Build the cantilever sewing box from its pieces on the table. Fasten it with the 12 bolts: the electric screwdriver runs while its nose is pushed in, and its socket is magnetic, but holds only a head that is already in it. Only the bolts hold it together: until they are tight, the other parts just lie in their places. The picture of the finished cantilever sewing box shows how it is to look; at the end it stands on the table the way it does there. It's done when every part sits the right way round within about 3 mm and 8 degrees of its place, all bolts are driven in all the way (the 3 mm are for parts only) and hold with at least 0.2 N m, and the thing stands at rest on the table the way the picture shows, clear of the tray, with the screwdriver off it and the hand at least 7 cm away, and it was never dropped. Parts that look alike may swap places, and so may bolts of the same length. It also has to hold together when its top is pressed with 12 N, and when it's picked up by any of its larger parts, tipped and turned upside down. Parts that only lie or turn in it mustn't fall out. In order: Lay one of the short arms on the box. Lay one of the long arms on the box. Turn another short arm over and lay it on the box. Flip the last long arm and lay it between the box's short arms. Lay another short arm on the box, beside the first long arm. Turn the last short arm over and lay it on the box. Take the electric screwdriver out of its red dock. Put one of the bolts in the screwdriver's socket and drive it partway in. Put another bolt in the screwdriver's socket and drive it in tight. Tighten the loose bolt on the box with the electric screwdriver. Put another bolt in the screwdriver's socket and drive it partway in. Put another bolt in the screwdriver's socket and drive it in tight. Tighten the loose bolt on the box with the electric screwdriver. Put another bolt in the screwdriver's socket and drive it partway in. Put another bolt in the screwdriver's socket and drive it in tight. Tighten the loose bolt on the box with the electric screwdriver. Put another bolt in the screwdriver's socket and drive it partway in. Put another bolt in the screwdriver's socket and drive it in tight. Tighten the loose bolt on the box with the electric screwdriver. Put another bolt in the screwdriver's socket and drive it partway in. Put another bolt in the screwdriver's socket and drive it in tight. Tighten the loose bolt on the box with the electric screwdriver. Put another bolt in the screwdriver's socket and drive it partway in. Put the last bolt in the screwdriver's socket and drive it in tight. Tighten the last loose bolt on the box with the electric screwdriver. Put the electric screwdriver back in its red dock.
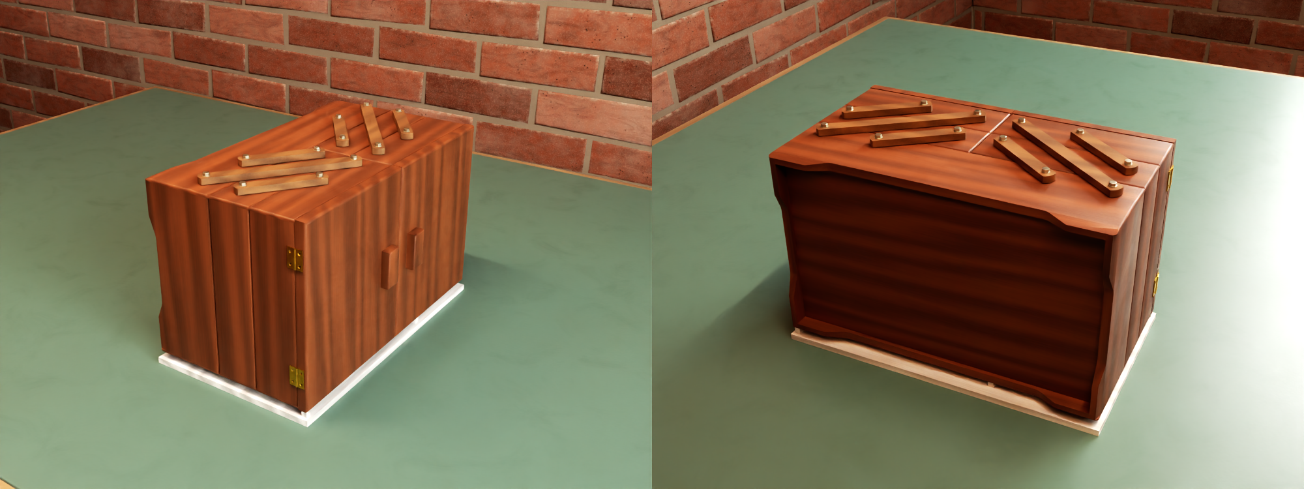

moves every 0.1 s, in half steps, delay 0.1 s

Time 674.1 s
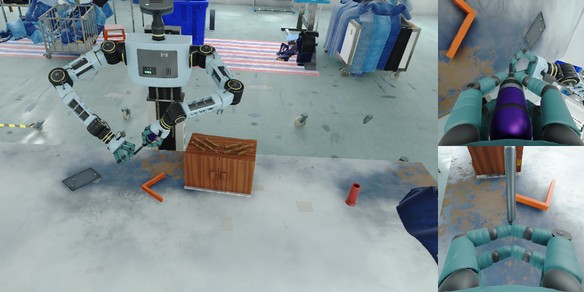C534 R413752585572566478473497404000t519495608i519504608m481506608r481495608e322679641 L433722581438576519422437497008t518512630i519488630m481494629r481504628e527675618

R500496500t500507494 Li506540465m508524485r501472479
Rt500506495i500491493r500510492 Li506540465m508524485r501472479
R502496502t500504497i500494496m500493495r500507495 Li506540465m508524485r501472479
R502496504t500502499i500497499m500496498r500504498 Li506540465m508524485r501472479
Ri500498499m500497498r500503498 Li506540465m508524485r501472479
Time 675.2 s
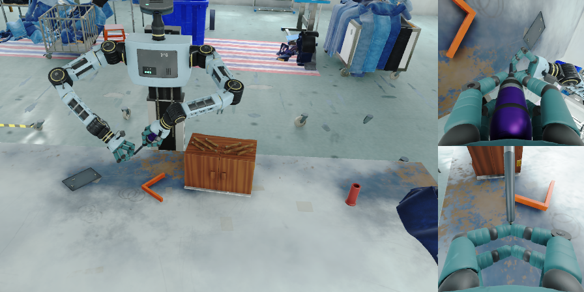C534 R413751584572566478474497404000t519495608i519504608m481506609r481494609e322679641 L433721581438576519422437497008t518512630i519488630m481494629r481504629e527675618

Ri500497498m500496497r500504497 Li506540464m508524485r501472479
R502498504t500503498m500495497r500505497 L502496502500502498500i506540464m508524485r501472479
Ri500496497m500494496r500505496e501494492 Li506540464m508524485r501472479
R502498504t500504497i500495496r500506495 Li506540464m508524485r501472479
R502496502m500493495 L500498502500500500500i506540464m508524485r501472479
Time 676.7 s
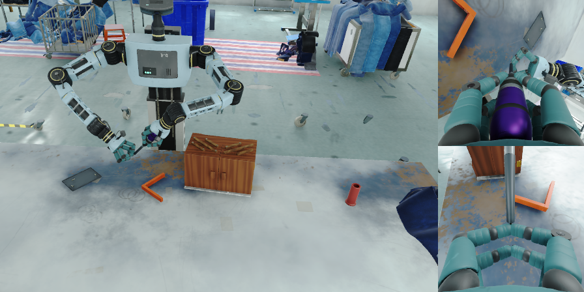C534 R413751584572566478473497404000t519495608i519504608m481505608r481495608e322678640 L433721581439577519422438497008t518512630i519488630m481494629r481504629e527675617

L500498502508490499500i506540464m508524485r501472479
L500498502512484497500i506540464m508524485r501472479
L500498502516480495500i506540464m508524485
Li506540464m508524485
L500500504496504500500i506540464m508524485
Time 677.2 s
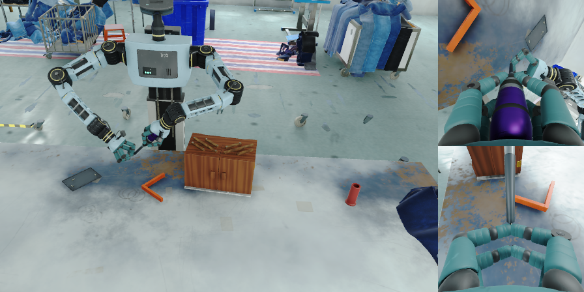C534 R413751584572566478473497404000t519495608i519504608m481505608r481495608e322678640 L433721580438576519421440485008t518512630i519488630m481494629r481504628e527674617

L500500504482522505500i506540464m508524485
L502500502471534508500i506540464m508524485
L502500502471534508500i506540464m508524485
L502500502477528506500i506540464m508524485
Rt500505496i500493494m500492494r500508494 L502500502488514503500i506540464m508524485r501473479
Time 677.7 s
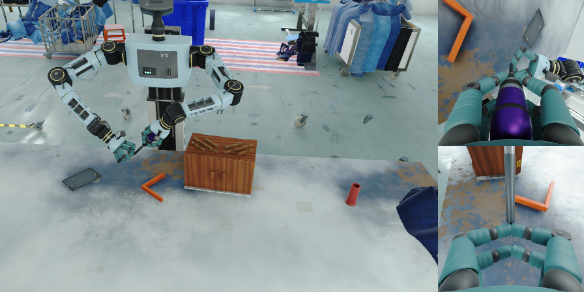C534 R413751584572566478473497404000t519495608i519504608m481505608r481495608e322678640 L433722581439577519423436509008t518512630i519488630m481494629r481504629e527675618

Rt500503497i500495496m500495496r500506496 L502500502502498500500i506540464m508524485r501473479
Rm500494496 L500500504512484497500i506540464m508524485r501473479
Rt500504497m500494495r500506495 L500500504516480495500i506540464m508524485r501473479
Ri500494496m500493495r500507495 L500498504512482495500i506540464m508524485
Rt500505496i500493495m500492494r500507494 L500498502508490497500i506540464m508524485
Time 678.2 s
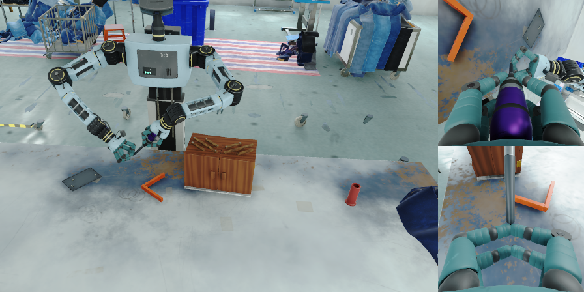C534 R413751584572566478474497404000t519495608i519504608m481506609r481495609e322678640 L433722581438576519422437500008t518512630i519488630m481494629r481504628e527675618

Ri500493494r500508494 Li506540464m508524485
Ri500492494m500491493r500509493 Li506540464m508524485
Rt500506495i500492493 Li506540464m508524485r501473480
Ri500491493m500490492r500510492 Li506540464m508524485r501473480
Ri500491492 Li506540464m508524485r501473480
Li506540464m508524485r501473480
Rt500505496i500493494m500492494r500507494 Li506540464m508524485r501473480
Rt500504497i500495496m500494495r500506495 Li506540464m508524485r501473480
R500500502t500503498i500496497m500495497r500505497 Lt498474484i506541464m508524485r501473480
R498500502i500497497m500496497r500504497 Li506541464m508524485r501473480
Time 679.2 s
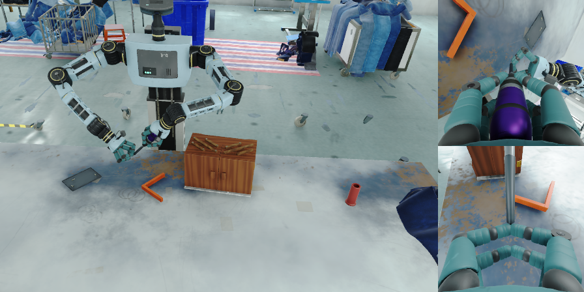C534 R413751584572566478473497404000t519495608i519504608m481506609r481495609e322678640 L433722581438576520422438498008t518512630i519488630m481494629r481504629e527675617

R498502504t500502498i500497498 Li506541464m508524485r501473480
R496504504t500502499i500498499m500497498r500503498 Li506541464m508524485r501473480
R496506504 Li505541464m508524485r501473480
R496506504t500501499 Li505541464m508524485r501473480
Rm500497498r500503498 Li505541464m508524485r501473480
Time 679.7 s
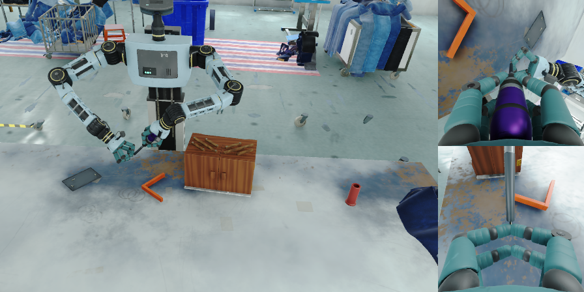C534 R413752585572566478473497404000t519495609i519505609m481506609r481494609e322679641 L433722581439576520422438498008t518512630i519488630m481494629r481504629e527675617

Ri500498499 Li505541464m508524486r501473480
Ri500499499r500502498 Li505541464m508524486r501473480
Rm500498498 Li505541464m508524485r501473480
Li505541464m508524485r501473480
Li505541464m508524485r501473480
Li505541464m508524485r501473480
Li505541464m508524485r501473480
Li505541464m508524485r501473480
Li505541464m508524485r501473480
Li505541464m508524485r501473480
Li505541464m508524485r501473480
Li505541464m508524485r501473480
Li505541464m508524485
Li505541464m508524485
Li505541464m508524485
Li505541464m508524485
Li505541464m508524485
Li505541464m508524485
Li505541464m508524485
Li505541464m508524485
Li505541464m508524485
Li505541464m508524485
Li505541464m508524485
Li505541464m508524485
Li505541464m508524485
Li505541464m508524485r501473481
R502500502m500498499r500502499 L504494502i505541464m508524485r501473481
R500504504t500501500i500499500m500499500r500501500 L510486501i505541464m508524485
R496506506t500499500i500501500m500501500r500499500 L518474497i505541463m508524484r501473480
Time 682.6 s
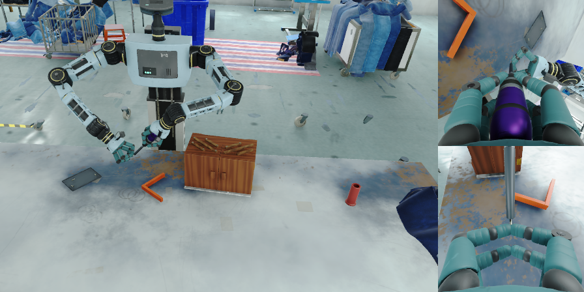C534 R412753585572566478474497404000t519495609i519505609m481507609r481494609e322679641 L433721580439577520422438498008t518512630i519488630m481494629r481504629e527675618

R492506503502502502500t500496500i500505500m500504500r500496500 L528456496498500498500i505541463m508524484r501473480
R488506501506504502500t500493500i500507500m500506500r500494500 L535440495498500494500i505541463m508524484r501473480
R484506499510508503500t500494500i500507500 L543418495497500488500i505541463m508524485r501473480e518450497
R478506496516514505500 L547400494495498484500i505541463m508524485r501473480
R470504494521520508500t500498500i500502500 L551388494495498482500i505541463m508524485r501473480
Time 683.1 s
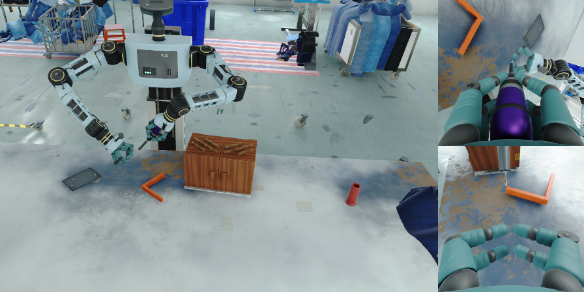C534 R409754584570568478470501405008t519488609i519512609m481512609r481488609e321678641 L441709579443580518418442498008t518512630i519488630m481494629r481504629e531667618

R463506491527526510500 L553384492496498480500i505541463m508524485r501473480
R449508486535534513500 L557388492496500478500i505541463m508524485
R439510483543542515500 L565394491496500476500t498474483i505541463m508524485
R429510478547550518500 L577408488494500475500i505541463m508524485
R424510478549558520500 L589424485494500475500i505541464m508524485
